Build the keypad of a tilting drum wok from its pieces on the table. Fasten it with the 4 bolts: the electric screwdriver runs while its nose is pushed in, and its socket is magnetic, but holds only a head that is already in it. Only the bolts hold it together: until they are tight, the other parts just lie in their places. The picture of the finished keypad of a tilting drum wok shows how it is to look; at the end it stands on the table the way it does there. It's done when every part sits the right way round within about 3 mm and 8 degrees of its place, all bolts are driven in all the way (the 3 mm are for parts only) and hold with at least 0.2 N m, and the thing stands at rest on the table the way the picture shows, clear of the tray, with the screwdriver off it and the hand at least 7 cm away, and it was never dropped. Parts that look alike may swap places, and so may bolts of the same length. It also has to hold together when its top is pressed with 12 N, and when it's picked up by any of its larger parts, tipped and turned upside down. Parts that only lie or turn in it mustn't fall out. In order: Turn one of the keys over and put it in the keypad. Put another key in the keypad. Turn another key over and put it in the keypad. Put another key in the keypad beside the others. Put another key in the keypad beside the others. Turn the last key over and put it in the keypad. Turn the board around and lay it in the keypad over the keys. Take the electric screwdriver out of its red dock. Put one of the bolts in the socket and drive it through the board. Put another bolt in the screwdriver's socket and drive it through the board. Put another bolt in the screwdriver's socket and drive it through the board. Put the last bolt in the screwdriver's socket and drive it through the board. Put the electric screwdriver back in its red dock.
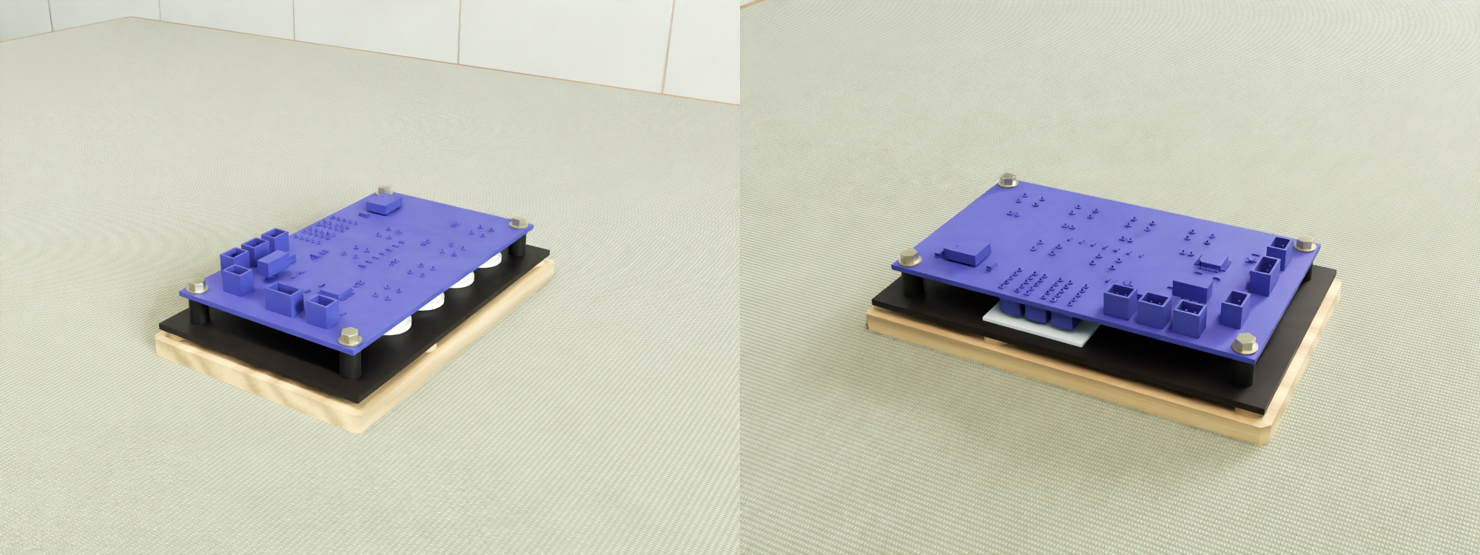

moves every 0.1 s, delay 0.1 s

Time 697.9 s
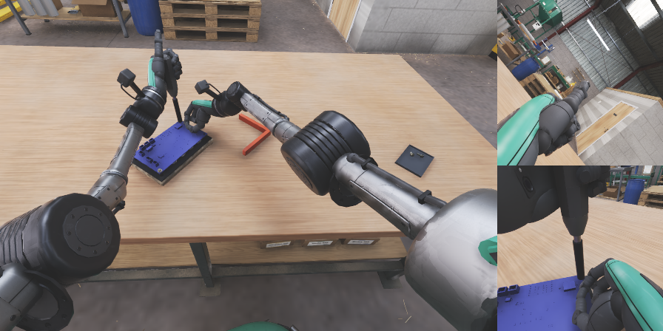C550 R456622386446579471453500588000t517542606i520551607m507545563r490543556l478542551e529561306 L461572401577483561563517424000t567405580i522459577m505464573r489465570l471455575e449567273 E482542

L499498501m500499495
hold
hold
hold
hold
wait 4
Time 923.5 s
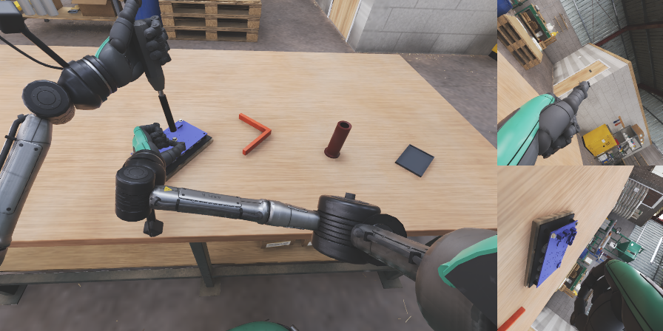C550 R462595346548528583413519545000t519540606i519554607m506545563r490543556l478542551e542588291 L470539355595481524525501403000t567405580i522461574m505466569r489468567l471457574e415588246 E482542

hold
hold
hold
hold
hold
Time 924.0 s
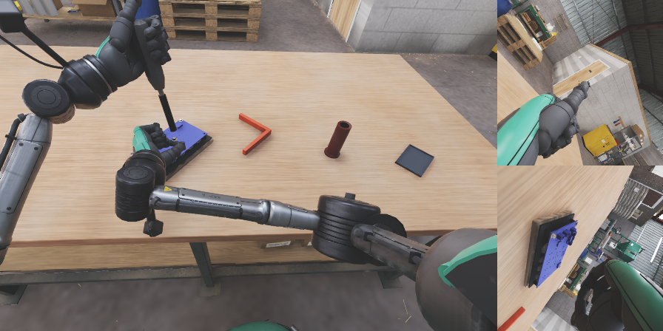C550 R462595346548528583413519545000t518540606i519554607m506545563r490543556l478542551e542588291 L470539355595481524525501403000t567405580i522461574m505466569r489468567l471457574e415588246 E482542

hold
hold
hold
Rt501512493
hold
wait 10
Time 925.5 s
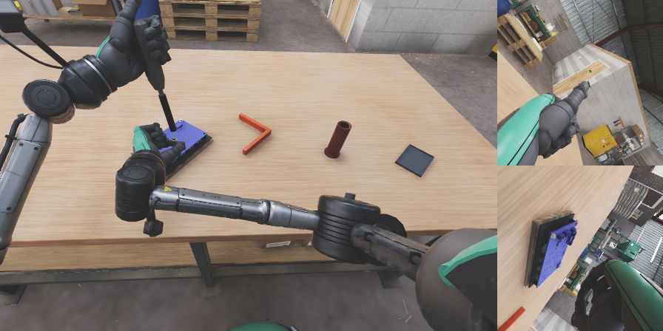C550 R462595346548528583413519545000t517540606i519554607m506545563r490543556l478542551e542588291 L470539355595481524525501403000t567405580i522461574m505466569r489468567l471457574e415588246 E482542

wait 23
Ri503487491
hold
hold
hold
hold
L500499499
R500499499501500500500t502512492 L500500498500499501500
R500500499502499499500 L500501497
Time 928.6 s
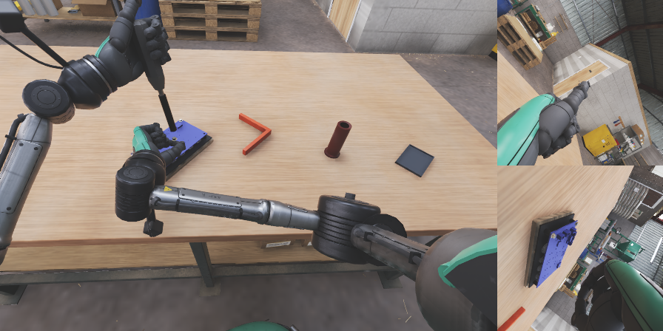C550 R462595346548528583413519545000t517540606i519554607m506545563r490543556l478542551e542588291 L470539355595481524525501403000t567405580i522461574m505466569r489468567l471457574e415588246 E482542

R500500499503499498500 L501502495500498501500
R501500500504499497500 L501502495
R501501501506499496500 L501502496
R500501500506499495500
R500501500506500496500 L501500500500499501500
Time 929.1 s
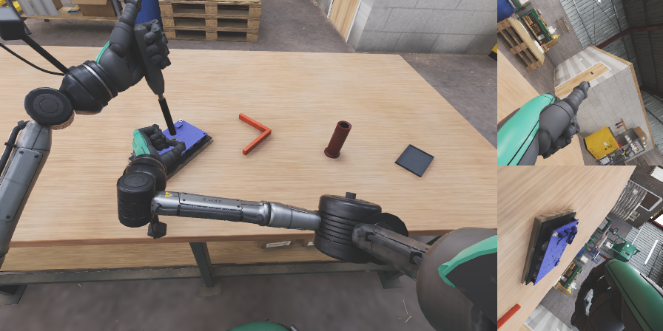C550 R462595346548521585413520544000t518540606i519554607m506545563r490543556l478542551e543588292 L470540354595481527527501404000t567405580i522461574m505466569r489468567l471457574e414589243 E482542

R500500500506499496500
R501499500505499496500
R501499500503499497500
R501499500502500499500
hold
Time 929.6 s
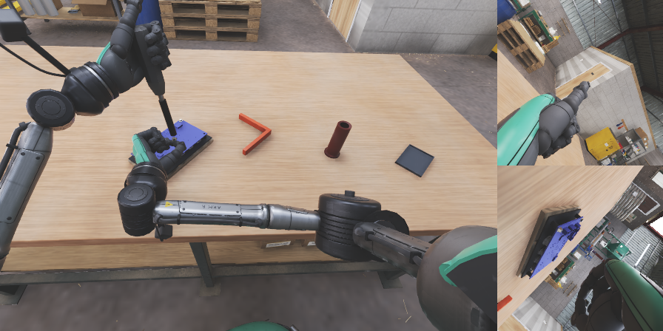C550 R462595346548510587413522545000t518540606i519554607m506545563r490543556l478542551e543587292 L470541354594482528528501404000t567405580i521461574m505466569r489468567l471457574e414589243 E482542

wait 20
Rt502513492
hold
hold
hold
hold
hold
hold
hold
hold
hold
hold
hold
hold
hold
hold
Ri503488491
hold
hold
hold
hold
hold
hold
hold
hold
R500499500501501499500
R500496501501504499500
R500495502501504499500
R500496502
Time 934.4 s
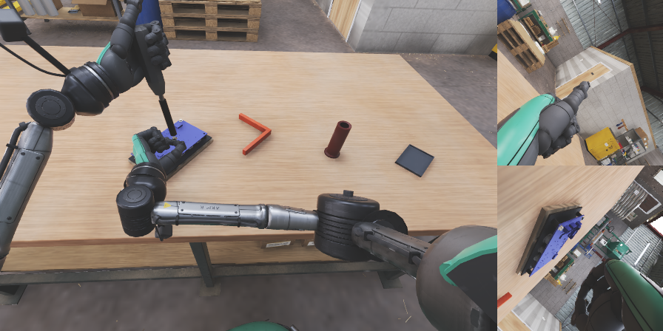C550 R463594346550508586415522548000t518540606i519554607m506545563r490543556l478542551e542587292 L470541354594482528528501404000t567405580i522461574m505466569r489468567l471457574e414589243 E482542

R500497501
hold
hold
R500499500
R500499501
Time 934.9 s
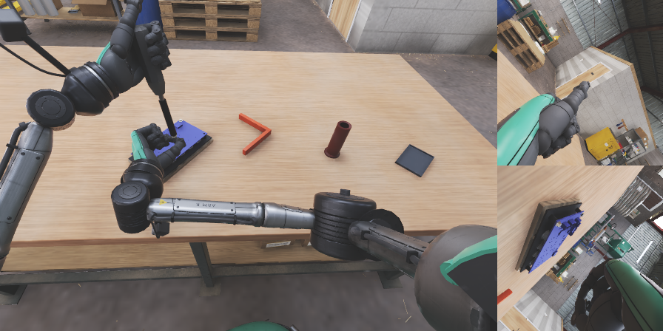C550 R463593347552507585416522549000t518540606i519554607m506545563r490543556l478542551e541587292 L470541354594482527528501404000t567405580i521461574m505466569r489468567l471457574e414589243 E482542

R501499501499501501500
R501500500496501502500 L500499499499500500500
R500499499492501504500
R499498499490501505500
R499497499490502506500 L500499500
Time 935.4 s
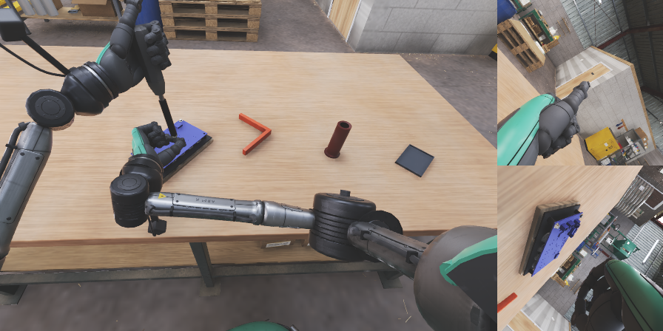C550 R463593347552516584416522549000t518540606i519554607m506545563r490543556l478542551e540587292 L470540354594481528528501404000t567405580i521461574m505466569r489468567l471457574e414589243 E482542

R499498499491502505500
R499498499492501504500
R499498499
R500497499
R500497499502500500500
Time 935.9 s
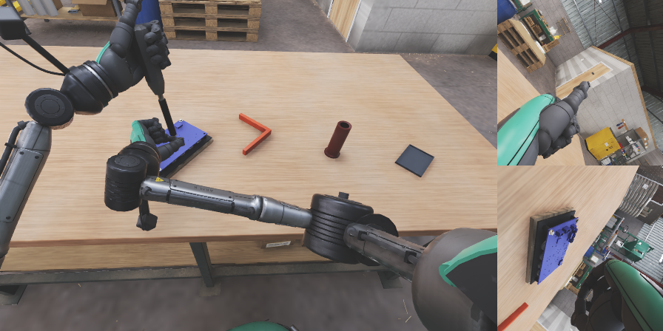C550 R462593347553530580415523547000t518540606i519554607m506545563r490543556l478542551e539587291 L470540354594482528528501404000t567405580i522461574m505466569r489468567l471457574e414589243 E482542

hold
R499498500502500499500
hold
hold
hold
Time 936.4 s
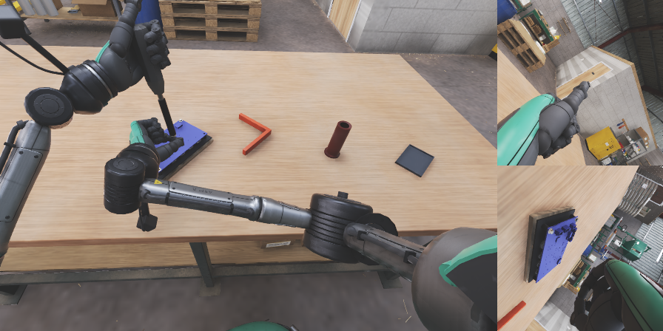C550 R462592347553527581415523548000t519540606i519554607m506545563r490543556l478542551e539587291 L470540354594482528528501404000t567405580i522461574m505466569r489468567l471457574e414589243 E482542

hold
Ri503488492
hold
hold
hold
Rt500513491
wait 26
R501500500
Rt499513491
R501501499
R501501499
R501501499 Lm501498495
hold
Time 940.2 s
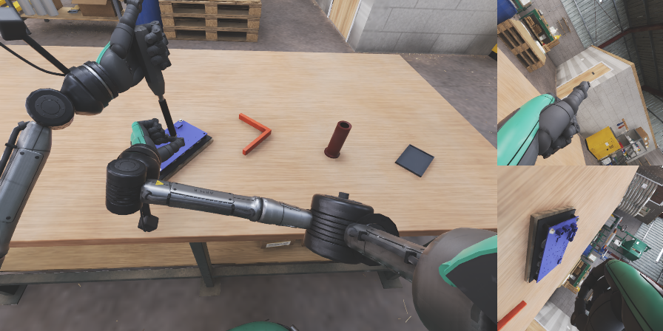C550 R462593347553527581415522548000t518540606i519554607m506545563r490543556l478542551e539587291 L470541354594482528528501404000t567405580i521461574m505466569r489468567l471457574e414589243 E482542

hold
hold
hold
hold
hold
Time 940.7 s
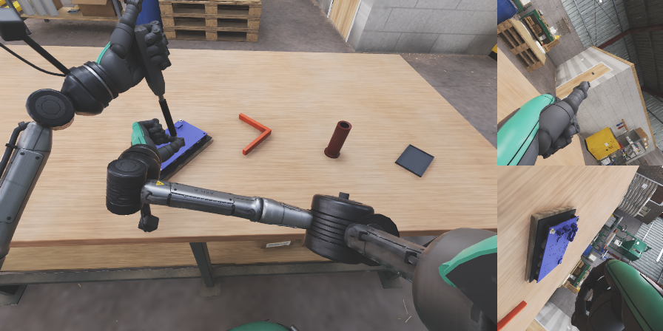C550 R462593347553527580415523548000t517540606i519554607m506545563r490543556l478542551e539587291 L470541354594481528528501404000t567405580i521461574m505467569r489468567l471457574e414589243 E482542

hold
hold
R500500499
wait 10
L500498500
L500495500
L500492500
L500492503
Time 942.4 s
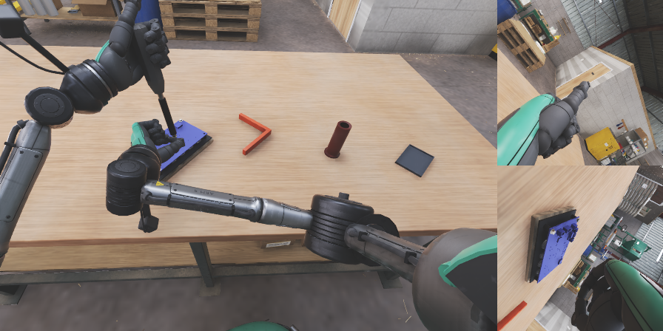C550 R462593346553527580415523548000t517540606i519554607m506545563r490543556l478542551e539587291 L470539354594481528528501404000t567405580i522461574m505467569r489468567l471457574e414589244 E482542

L500494506
L500496507
L500497506
L500498503
hold
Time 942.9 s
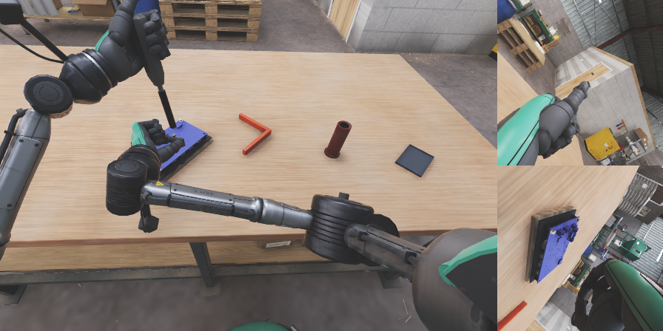C550 R462593346553527580415523548000t517540606i519554607m506545563r490543556l478542551e539587291 L470537357594481528528501404000t567405580i521461574m505467569r489468567l471457574e415587247 E482542

L500499500
hold
hold
hold
hold
hold
Rt501513491
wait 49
R501500499
L500500500500498501500
R501500499502500499500 L500502500500495501500
R500500500504499499500 L500504499499491502500
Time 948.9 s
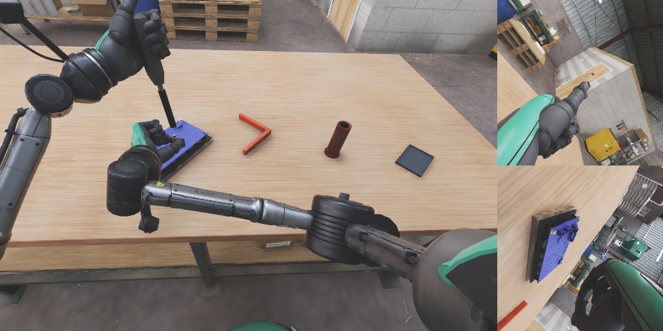C550 R463593346553527580415523548000t517540606i519554607m506545563r490543556l478542551e539587291 L470537357594481529529501404000t567405580i521461574m505467569r489468567l471457574e415587247 E482542

R500500500505499498500 L500505498498489502500
R500500500506499497500 L500505499499489502500
R500500500507499497500 L500504499499492501500m500498495
R500500500507498497500 L500502499499495501500
R500501500507498498500
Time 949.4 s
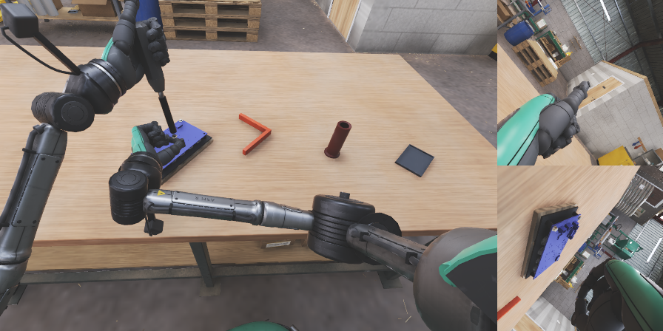C550 R462593347552517583415521549000t517540606i519554607m506545563r490543556l478542551e540587291 L470540357588484544544500410000t567405580i521461574m505467569r489468567l471457574e421593243 E482542

R500500500506499498500e503497503
R500500500504499498500
hold
R500500500501500500500
hold
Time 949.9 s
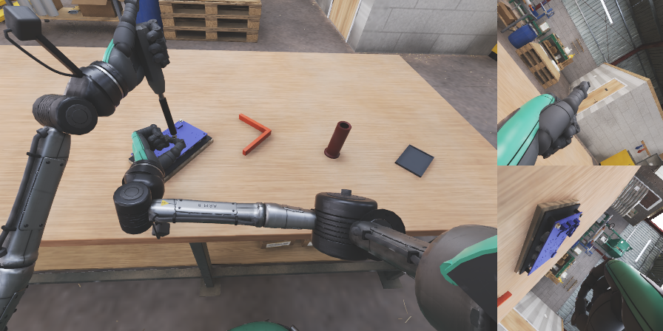C550 R462593347551508586415520549000t517540606i519554607m506545563r490543556l478542551e541587292 L469541357588485546546500411000t567405580i521461573m505467569r489468567l471457574e423593243 E482542

hold
hold
hold
Rt502513491
hold
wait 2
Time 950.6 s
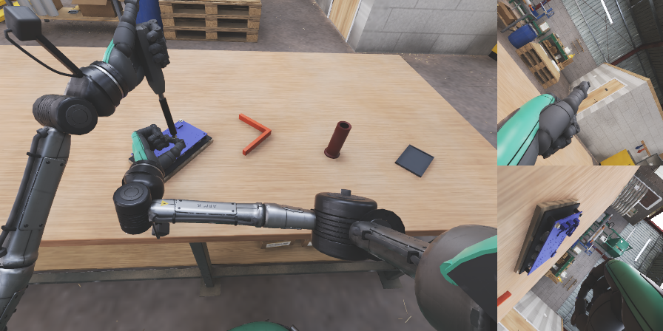C550 R462593347551508586415520549000t518540606i519554607m506545563r490543556l478542551e541587292 L469541357588485546546500411000t567405580i521461573m505467569r489468567l471457574e423593243 E482542

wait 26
R501499500501500500500
R501498500
R500497500501500500500
R500497501
R500497501
hold
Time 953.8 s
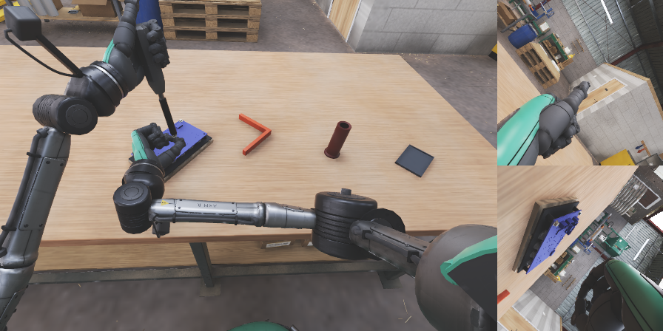C550 R462592347551507586415519549000t518540606i519554607m506545563r490543556l478542551e541587292 L469541357588485546546500411000t567405580i521461573m505467569r489468567l471457574e423593243 E482542

hold
R501499500
R501499500500500501500
R501500501498500502500
R501499500495501503500
R500499499492501504500
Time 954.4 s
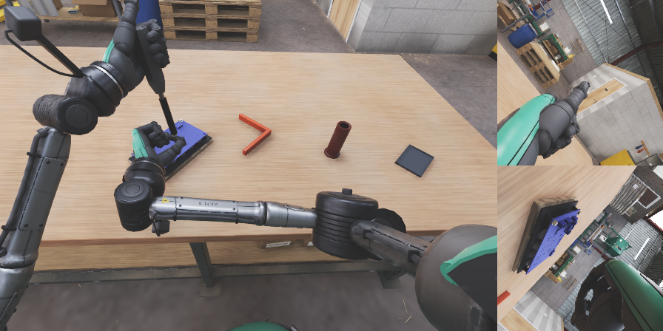C550 R463592348551509586415518549000t518540606i519554607m506545563r490543556l478542551e542587293 L469541357588484546546500411000t567405580i521461573m505467569r489468567l471457574e423593243 E482542

R499498498490502506500
R499498498490502506500
R499497498491502505500
R499497499493501504500
R499497499
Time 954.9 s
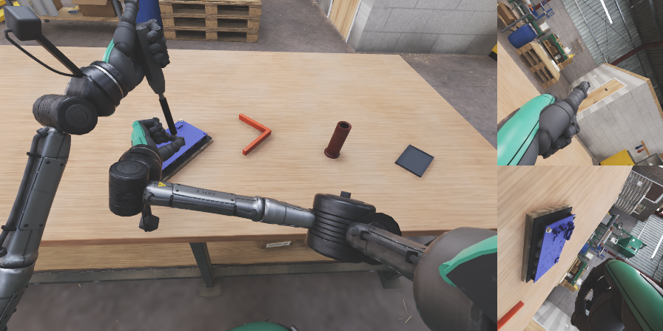C550 R462592347552528581415519548000t518540606i519554607m506545563r490543556l478542551e540587291 L469541357588485546546500411000t567405580i521461573m505467568r489468567l471457574e423593243 E482542

R500497500501500500500 Lr500498495
hold
R501498500502500499500
hold
hold
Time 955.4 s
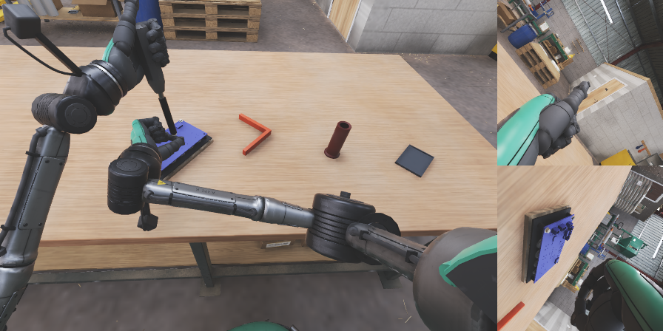C550 R462592347552527581415519549000t518540606i519554607m506545563r490543556l478542551e540587291 L469540357588485546546500411000t567405580i522461573m505467568r489468567l471457574e423593243 E482542

hold
hold
hold
hold
hold
hold
hold
hold
hold
hold
hold
hold
hold
hold
hold
Rt500513491
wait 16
R500500499
R500501499
R501501499
R501501500
hold
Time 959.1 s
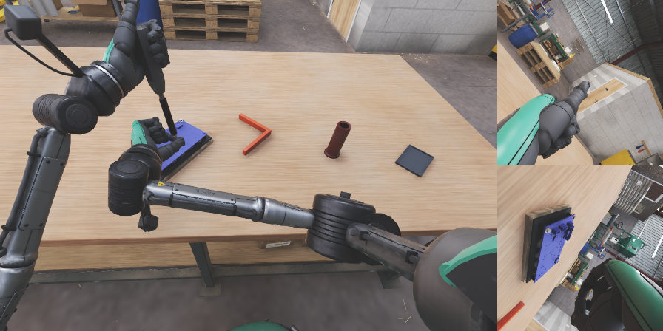C550 R462592347552527581415518549000t518540606i519554607m506545563r490543556l478542551e540587291 L469541357588485546546500411000t567405580i522461573m505467568r489468567l471457574e423593243 E482542

hold
hold
hold
hold
hold
hold
hold
R500500499
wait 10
L501498500
hold
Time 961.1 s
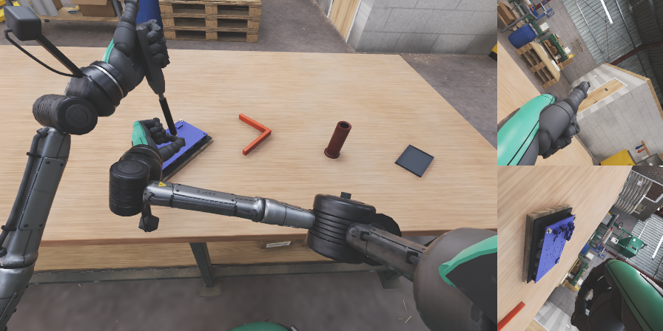C550 R462593347552527581415519549000t518540606i519554607m506545563r490543556l478542551e540587291 L469541357588485546546500411000t567405580i521461573m505467568r489468567l471457574e423593243 E482542

Ri503487491 L501496500
L500494501
L500492503
L500494506
L500495507
